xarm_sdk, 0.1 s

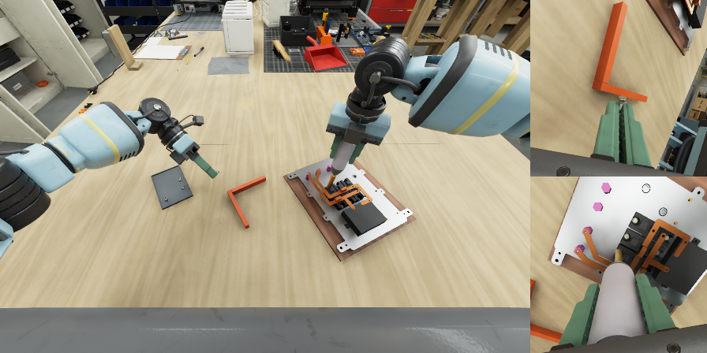R 535 -192 175, 1 0 -100, -41 -91 0, 36. L 551 151 86, -37 -65 -66, -60 -37 71, 3. Base. Head 0 52. Camera 194 0 529, 61 0 -79, 0 -100 0
right.set_servo_cartesian([535.3, -192.0, 175.1, 180.0, -0.4, -24.2])
right.set_gripper_position(277)
left.set_servo_cartesian([550.6, 151.2, 85.8, 133.1, -14.9, -43.2])
left.set_gripper_position(21)
base.move(0.0, 0.0, 0.0)
head.move(0.0, 52.1)

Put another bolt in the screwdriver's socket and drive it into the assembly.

right.set_servo_cartesian([535.3, -192.5, 170.8, 180.2, -0.4, -24.2])
right.set_gripper_position(151)
left.set_servo_cartesian([545.8, 116.3, 85.9, 130.0, -32.8, -54.0])
left.set_gripper_position(2)
base.move(0.1, -0.2, 0.0)
